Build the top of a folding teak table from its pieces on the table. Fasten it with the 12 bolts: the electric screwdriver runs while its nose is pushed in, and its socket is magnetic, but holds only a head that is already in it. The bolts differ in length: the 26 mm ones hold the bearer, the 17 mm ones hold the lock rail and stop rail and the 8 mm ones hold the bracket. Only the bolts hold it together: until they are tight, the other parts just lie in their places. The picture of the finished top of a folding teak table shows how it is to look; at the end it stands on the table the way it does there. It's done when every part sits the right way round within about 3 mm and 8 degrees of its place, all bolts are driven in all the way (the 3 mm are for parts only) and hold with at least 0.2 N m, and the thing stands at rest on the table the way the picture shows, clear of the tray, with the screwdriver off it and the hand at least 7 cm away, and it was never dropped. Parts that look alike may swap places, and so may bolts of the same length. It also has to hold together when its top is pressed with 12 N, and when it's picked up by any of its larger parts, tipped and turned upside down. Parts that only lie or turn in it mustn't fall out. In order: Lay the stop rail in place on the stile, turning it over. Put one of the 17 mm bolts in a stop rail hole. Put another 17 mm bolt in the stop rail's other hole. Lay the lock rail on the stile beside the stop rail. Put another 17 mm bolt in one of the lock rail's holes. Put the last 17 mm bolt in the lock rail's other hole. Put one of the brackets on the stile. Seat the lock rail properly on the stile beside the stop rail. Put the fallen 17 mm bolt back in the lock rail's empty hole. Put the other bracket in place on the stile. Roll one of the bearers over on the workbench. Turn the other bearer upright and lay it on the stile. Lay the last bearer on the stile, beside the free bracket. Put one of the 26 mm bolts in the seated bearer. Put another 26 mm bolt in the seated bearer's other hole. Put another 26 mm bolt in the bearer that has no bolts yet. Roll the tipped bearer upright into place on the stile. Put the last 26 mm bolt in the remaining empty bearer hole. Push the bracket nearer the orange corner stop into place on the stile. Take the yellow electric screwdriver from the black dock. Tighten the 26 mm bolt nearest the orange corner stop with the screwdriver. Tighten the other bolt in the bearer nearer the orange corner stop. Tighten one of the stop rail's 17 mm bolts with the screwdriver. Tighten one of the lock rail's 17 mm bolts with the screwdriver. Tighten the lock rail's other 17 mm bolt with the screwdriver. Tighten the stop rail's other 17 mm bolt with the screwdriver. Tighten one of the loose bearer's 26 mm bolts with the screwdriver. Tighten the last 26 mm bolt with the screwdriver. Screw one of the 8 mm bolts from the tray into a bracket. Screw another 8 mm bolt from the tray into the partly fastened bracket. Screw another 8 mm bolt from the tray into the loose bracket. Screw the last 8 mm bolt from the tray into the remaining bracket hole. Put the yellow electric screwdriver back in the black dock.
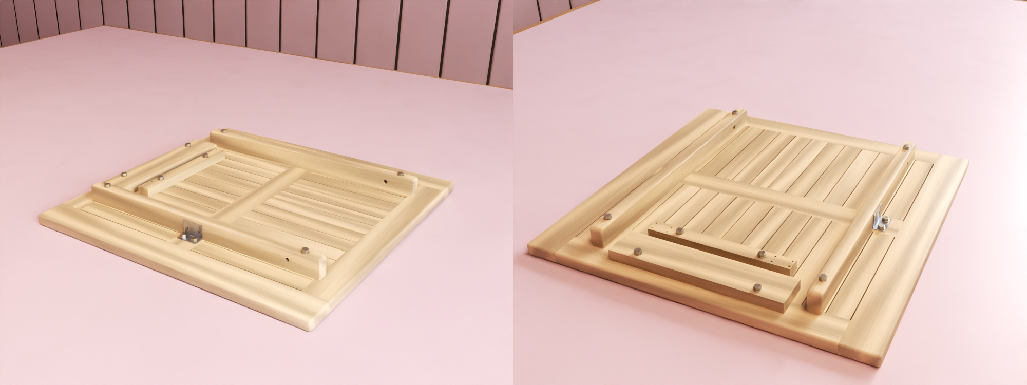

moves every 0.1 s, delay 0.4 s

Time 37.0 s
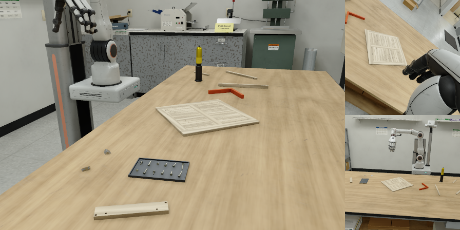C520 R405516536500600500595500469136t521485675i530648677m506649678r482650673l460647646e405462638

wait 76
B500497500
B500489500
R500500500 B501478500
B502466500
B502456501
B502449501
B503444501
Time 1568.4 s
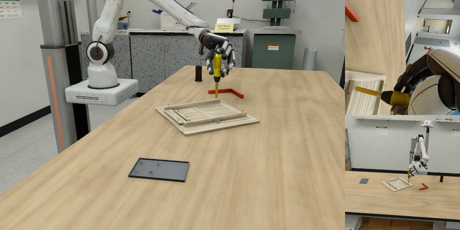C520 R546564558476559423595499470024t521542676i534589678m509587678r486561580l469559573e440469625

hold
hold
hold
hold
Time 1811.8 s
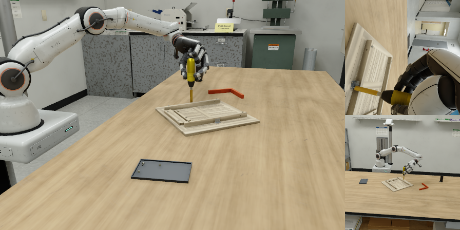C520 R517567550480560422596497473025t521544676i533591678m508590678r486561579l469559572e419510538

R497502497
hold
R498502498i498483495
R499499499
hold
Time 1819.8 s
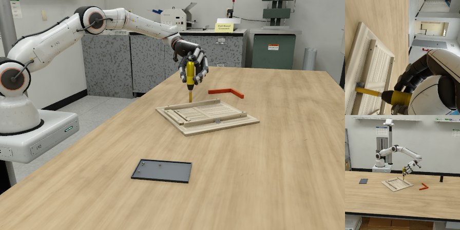C520 R516570550481560422596496474025t521544676i534590678m508589678r486561580l469559572e419509538

R498504499i497485495
hold
R498504498i498484495m499483493
hold
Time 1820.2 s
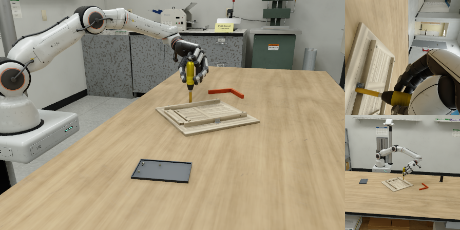C520 R516570550481560422596496474025t520543676i534590677m509589678r486561580l469559572e419509538

Rt508535487
hold
hold
hold
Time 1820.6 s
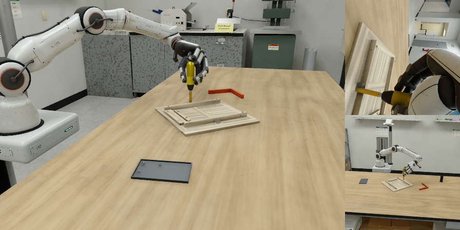C520 R516570550481560422596496474025t520544676i533590678m508589678r486561580l469559572e419510538

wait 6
Rt508532489i498486496m500485494
R498502499t507526492i498489497m500488495
R498501499t507521494i498491498m500490496
R498500499t506518495i499492498m500491496
R498499499499500500500t506516496i499493498m500492497
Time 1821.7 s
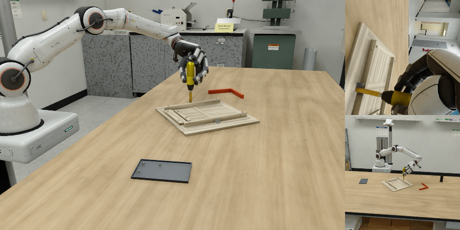C520 R516570550481560422596496474025t520544676i534590678m508589678r486561580l469559572e419510538

R498501499495500501500t506514496i499494498m500493497
R498504500491501503500
R498505500489501503500t505513497i499495499m499494497
R498505500490501503500t503509498i499496499m500495498
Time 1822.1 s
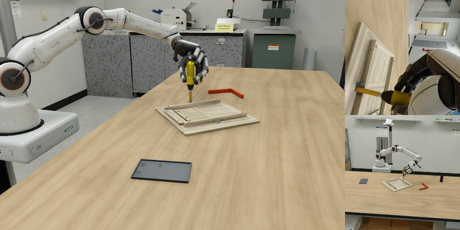C520 R516570550481560422596496474026t521543676i533591678m509589678r486561580l469559572e419510538

R498503499494500502500t501503500i500499500m500498500
Rt500499500i500501500m501500500
Rt500499500m500501500
Rt501499500i500502500m500502500
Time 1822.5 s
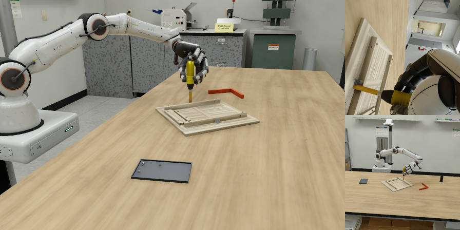C520 R516570550479551416596496473026t522543676i534591678m509590678r486561580l469559572e421517541

Rt501498500i500502500m500503500
R499500499t501494500i500507500m500508500r500499502l500499502
Rt500494500i500506500m500506499r500496505l501498505
Ri500503500r500497509l500498504
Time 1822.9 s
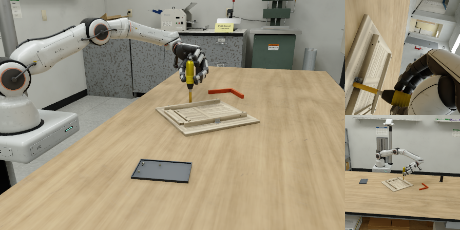C520 R516570550478546414596497474030t521541677i534592678m509591679r486561580l469559572e422520542

Rr500500506l501498507
Rr500500504
Rr500500503l501500504
Rr500500503l501500502
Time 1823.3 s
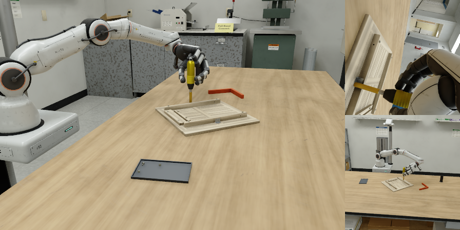C520 R516570550478546414596497474041t522536677i534598678m509598679r486559582l469558574e422520542

Rr500500503l500500503
Rr500500503
Rl500500502
Rr500499502
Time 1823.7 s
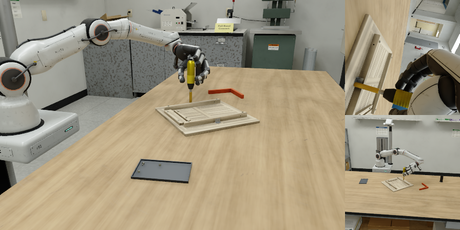C520 R516570550478546414596497474042t522535677i534598678m509598678r486558589l469556581e422520542

hold
hold
hold
hold
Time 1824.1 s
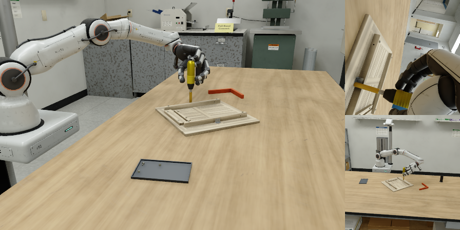C520 R516570550478546414596497474043t522535677i534598678m509598678r486558593l469556584e422520542

hold
hold
hold
hold
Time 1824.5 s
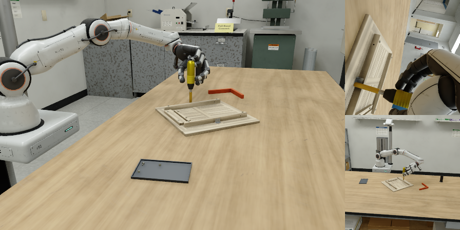C520 R516570550478546414596497474043t522535677i534598678m509598678r486557594l469556584e422520542

hold
hold
R499498499
R501496499500501501500
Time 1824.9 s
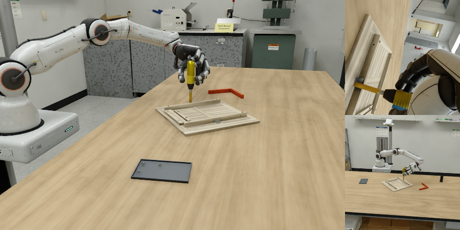C520 R516570550478546414596497474043t522535677i534598678m509598678r486557594l469556584e422520542

R501495499501501502500
R500497499
hold
hold
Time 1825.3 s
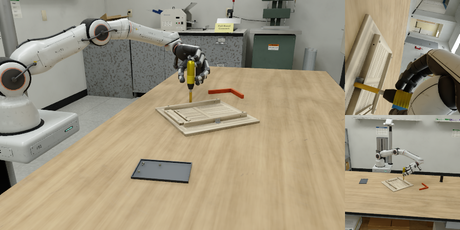C520 R516570550478546414596497474043t522535677i534598678m509598678r486557594l469556584e422520542

hold
hold
Rt500504500i500497500m500496500
Rt500505500i500496500m500495500
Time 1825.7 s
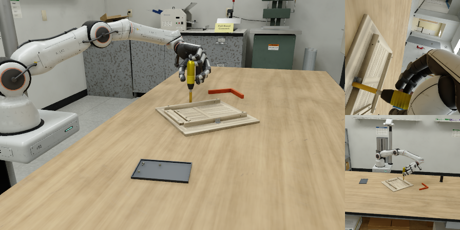C520 R517569550476546415596499473043t522535677i534598678m509598678r486557594l469556584e423522542

Ri500496500m500495500
Rt499504500i500496500m500495500
Rt499504500i500496500m500495500
Rt500504500i500496500m500495500
Rt500499500i500495500m500499500
Rt500503499i500499500m500499499
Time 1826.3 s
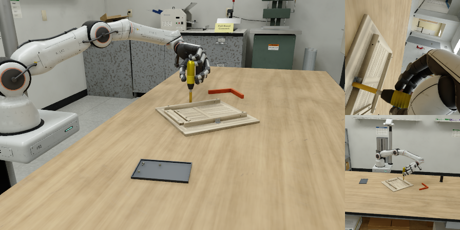C520 R517569550476546414596499473034t522539677i534595678m509594678r486557594l469556584e423522542

Rt500507498i499499499m500497498r500500498l501500498
Rt501512497i499498499m500496498r500500496l501501496
Ri499496499m500495499r500500496
Rr500500496l501501496
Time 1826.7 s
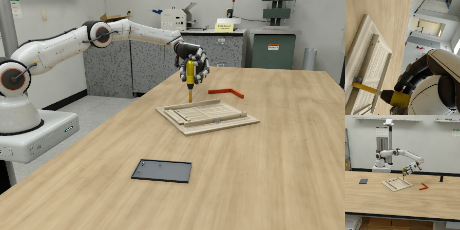C520 R517569550476546414596499473029t521540677i534591678m509590678r486557594l469556584e423522542

Rm500495498r500500496l501501497
Rr500500496l500501497
Rr500501496l500501497
Rt500509498r500501496l500501497
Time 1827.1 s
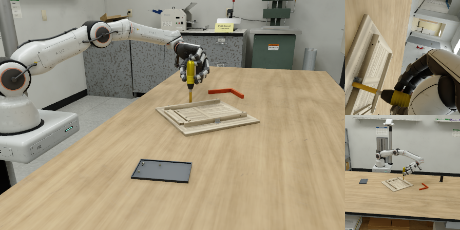C520 R517569550476546414596499473028t521542676i533591678m509590678r486557591l470557582e423522542

Rm499495498r500501496l500501497
Rr500501496l500501497
Rl500501497
Rr499502498
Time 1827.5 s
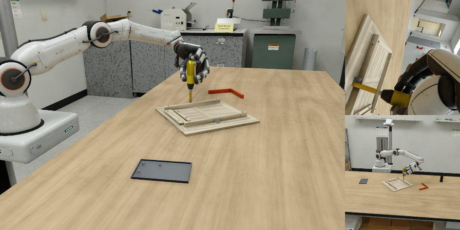C520 R517569550476546414596499473027t522542676i533591678m509590678r486557586l470558578e423522542

hold
Rr499502499
Rr500502499
hold
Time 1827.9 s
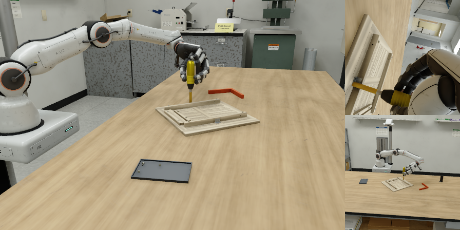C520 R517569550476546415596499473027t521542676i533591678m509590678r486558581l469559574e423522542

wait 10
R499499499501500499500
R498498498507500498500
R498497497512500497500
R498497497513500497500
R498498498510500497500
R498500498506500498500
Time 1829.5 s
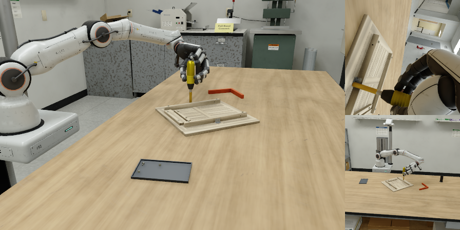C520 R517569550477547415596499473027t521542676i533591678m509590678r486561579l469560572e423522542

hold
R499500499
hold
hold
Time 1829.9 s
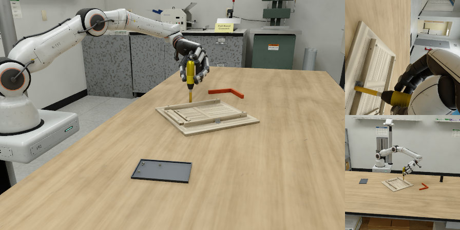C520 R517569550478559422596499473027t521542676i533591678m509589677r486561579l469560572e420510538

hold
hold
hold
R496500500499500497500
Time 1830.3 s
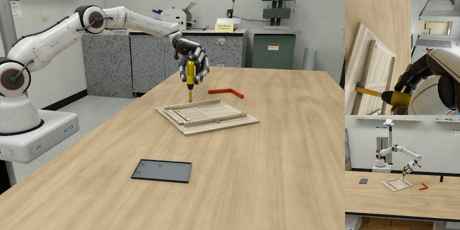C520 R516569549479562424596499473027t520542676i533591678m508589677r486561579l469560572e420509537

R491500501498500493500
R486500503498500490500
R484501504497499487500
R482502504496500486500
R482503504496500486500t502510498
R484504504496500487500
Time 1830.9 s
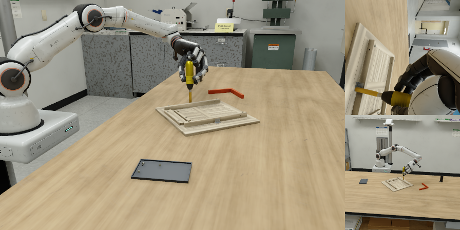C520 R515569550482562423596494473027t520542676i533591678m508590677r486561579l469560572e418506537

R486504503496501489500
R490502502497501493500
R496499501499500497500
R498495499
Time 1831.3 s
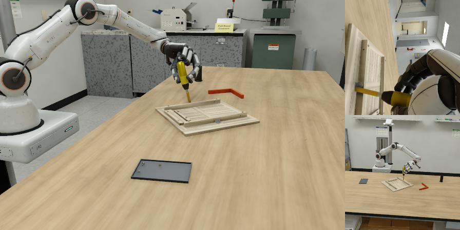C520 R509570551495560420593473474027t520542676i533591678m508590677r486561579l469560572e411501538

R498492499
R500488500500500502500
R504485500501500505500
R508484497502500508500t500510498m500496499
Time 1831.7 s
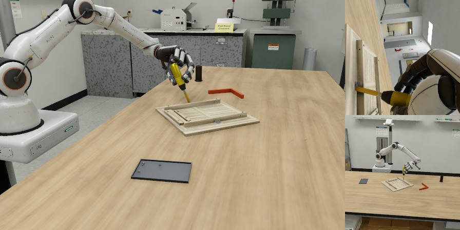C520 R505571553502557418589461475027t521542676i533591678m508589677r486561579l469560572e409500540

R510484496503500510500
R508487497503500508500t499510498
R504493498
hold
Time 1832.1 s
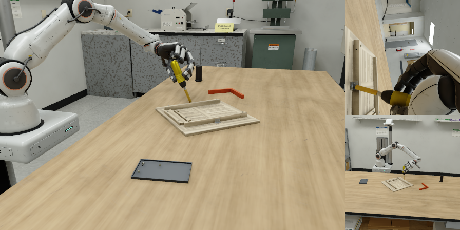C520 R506567553500558418590465475027t522542676i533591678m509589677r486561579l469560572e409499539

R499498500500500500500
hold
hold
hold
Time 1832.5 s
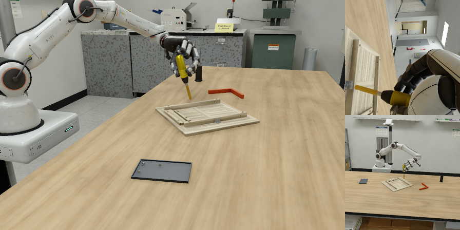C520 R509563552493560421593476474027t521542677i533591678m509590678r486561579l469560572e411499537

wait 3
Rm500495498
hold
Rt499509497
hold
hold
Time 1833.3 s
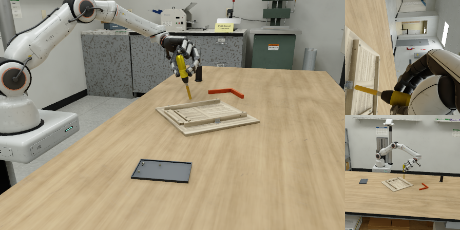C520 R509563552493560421593476474027t521542677i533591678m509590678r486561579l469560572e411499537

hold
hold
hold
hold
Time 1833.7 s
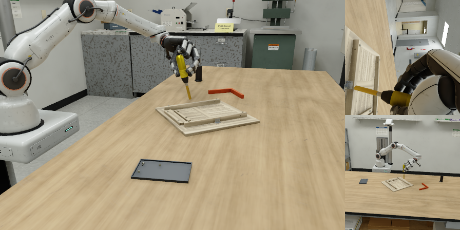C520 R509563552493560421593476474027t521542676i533591678m509590678r486561579l469560572e411499537

hold
Rt498509498
hold
hold
Ri500497499
Rt500510498
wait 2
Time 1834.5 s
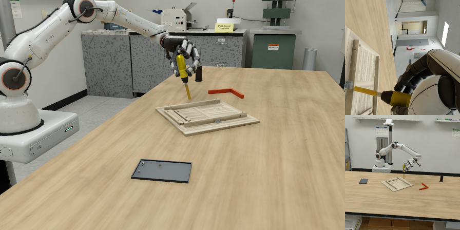C520 R509563552493560421593476474027t520542676i533591678m509590678r486561579l469560572e411499537

hold
hold
hold
hold
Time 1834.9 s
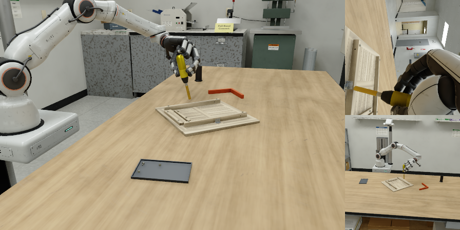C520 R509563552493560421593476474027t520542676i534591678m509590678r486561579l469560572e411499537

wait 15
R499498497
R501497492
R504495485500501500500
R507493476500501501500m500494498
R510491467499501502500
R512489458499502502500
R512489453499502502500
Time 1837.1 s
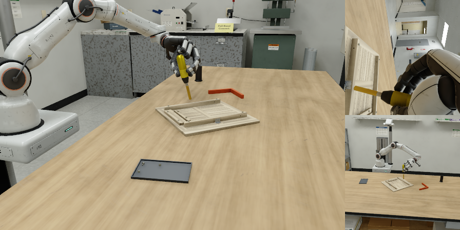C520 R510562549493560420593476474027t520542676i534591678m509590678r486561579l469560572e411498537

R511490452499502502500
R509490452
R507491452500502501500
R505492452500502502500
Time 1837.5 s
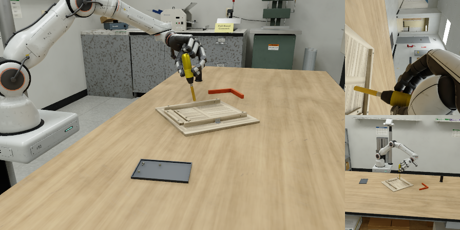C520 R514559534489559420593479471027t521542676i534591678m509589678r486561579l469560572e412494530

R503494450500502502500
R500495450500502502500
R498496450500502502500
R497496452500501502500
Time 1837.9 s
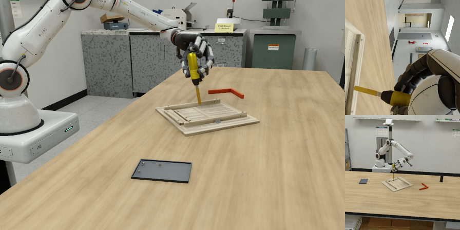C520 R518556513485558420593481469027t521542676i534591678m509589678r486561579l469560572e412488520

R494496452500501502500
R491497451501502502500
R489499452501502502500t500509497
R488500453501502502500
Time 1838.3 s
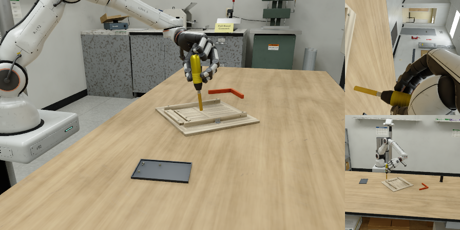C520 R518555491480557421593485466027t521542676i534591678m509589678r486561579l469560572e411482511

R486501454501502501500
R483502455502503501500t500509498
R481504455502503502500
R479505456502502502500m499494497
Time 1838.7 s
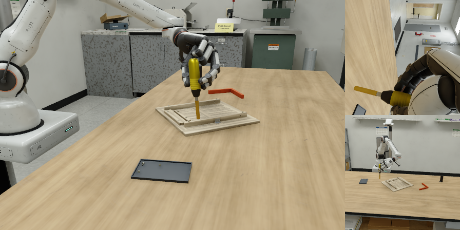C520 R514554469475557422592489463027t521542676i534591678m509589678r486561579l469560572e407477501

R477506457502502502500
R475507458502502501500
R474509461502503501500m500495498
R474510465502503501500
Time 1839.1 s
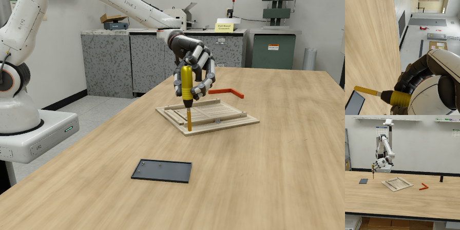C520 R507557450470559425591493459027t521542676i534591678m509589678r486561579l469560572e402473494

R479510473502502501500
R484509482502501501500
R491507490
R495504496
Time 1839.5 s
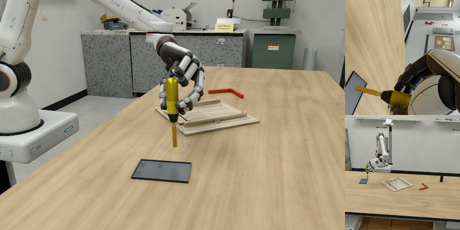C520 R496561432466561428590497456027t521542676i534591678m509589677r486561579l469560572e396469488

R498501499
R499499500
hold
hold
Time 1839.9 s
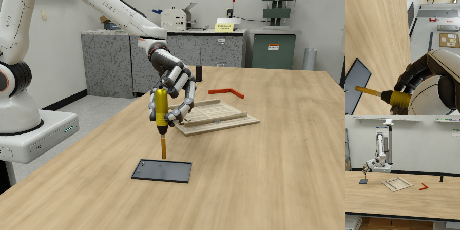C520 R490566425465562430589499454027t521542676i534591678m509589677r486561579l469560572e393468485

hold
hold
hold
Rt499509498
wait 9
